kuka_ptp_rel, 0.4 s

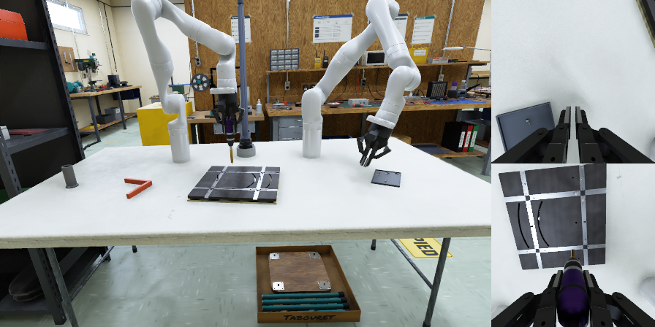R joints 3 28 -65 108 29 62 88, 301 -53 210, 1 0 -100, -22 -98 0, 31. L joints -57 38 -31 112 2 44 67, 392 463 86, 1 -34 -94, -62 -74 26, 7. Camera 1373 41 430, -94 -3 -33, -2 100 -4

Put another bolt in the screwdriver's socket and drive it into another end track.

R: PTP_REL {A1 -2.06, A2 -0.01, A3 0.63, A4 5.41, A5 1.46, A6 -5.01, A7 -0.41}
R: GRIP(21.1)
L: PTP_REL {A1 13.51, A2 -3.02, A3 14.81, A4 1.69, A5 7.61, A6 -8.86, A7 -20.27}
L: GRIP(8.4)
